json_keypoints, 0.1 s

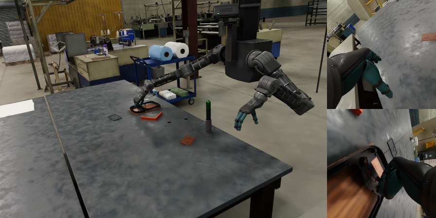R 688 -533 33, 5 -52 -85, 93 34 -15, 1, tips 18 34 106, 19 57 108, 7 44 66, -10 42 59. L 354 529 226, 0 0 -100, -100 0 0, 96, tips 15 12 123, 21 -106 124, 4 -106 125, -13 -107 122. Base. Camera 1066 1469 772, -27 -89 -36, -95 32 -8
{"right": {"points": [682.0, -470.3, 135.5, 677.9, -536.2, 34.8, 697.5, -529.0, 31.5], "thumb": [18.3, 34.4, 105.9], "index": [18.5, 56.7, 107.5], "middle": [6.6, 44.3, 65.6], "ring": [-10.4, 41.6, 58.7]}, "left": {"points": [353.6, 529.2, 345.8, 295.6, 529.0, 225.8, 411.6, 529.0, 225.9], "thumb": [15.1, 12.0, 123.1], "index": [21.1, -105.7, 124.2], "middle": [4.0, -106.2, 125.3], "ring": [-12.5, -106.9, 121.5]}, "base": [0.0, 0.0, 0.000]}

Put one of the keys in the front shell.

{"right": {"points": [683.0, -470.5, 133.5, 679.1, -536.4, 32.7, 698.2, -529.4, 29.6], "thumb": [19.2, 37.3, 104.9], "index": [19.5, 53.3, 106.6], "middle": [6.6, 44.3, 65.5], "ring": [-10.4, 41.7, 59.3]}}
